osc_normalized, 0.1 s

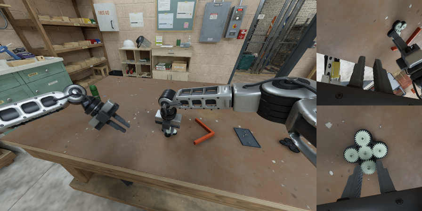R 496 -17 35, 14 -6 -99, -25 -97 2, 27. L 425 168 121, 0 -70 -71, 50 -62 61, 16. Base. Camera 128 7 448, 82 6 -57, 8 -100 0

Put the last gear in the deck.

[-0.007, 0.006, -0.012, 0.000, 0.000, 0.000, 0.68, 0.000, 0.000, 0.000, 0.000, 0.000, 0.000, 0.70, 0.000, 0.000, 0.000]
